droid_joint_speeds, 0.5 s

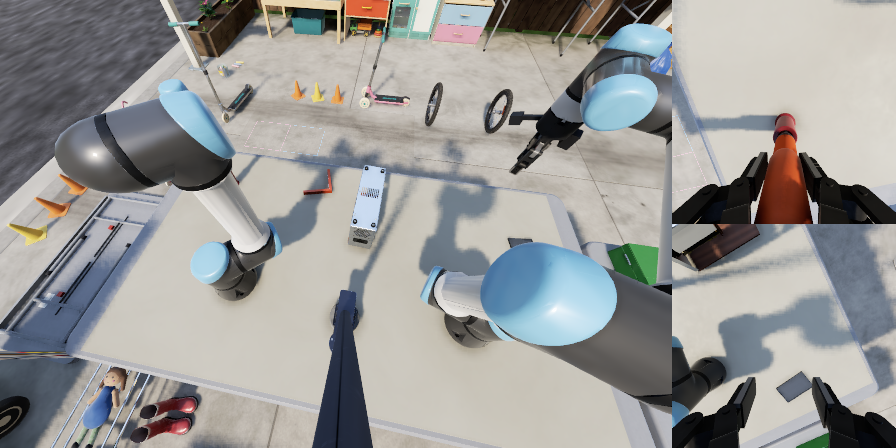R joints -20 -17 99 83 90 100, 451 -420 380, 0 0 -100, 87 -50 0, 60. L joints -41 2 115 116 88 -146, 499 616 167, 0 -4 -100, -97 26 -1, 42. Camera -95 12 846, 48 9 -87, 18 -98 0

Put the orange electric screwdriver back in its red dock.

[0.00, 0.00, 0.00, 0.00, 0.00, 0.00, 0.30, 0.00, 0.00, 0.02, 0.02, 0.00, 0.00, 0.62]
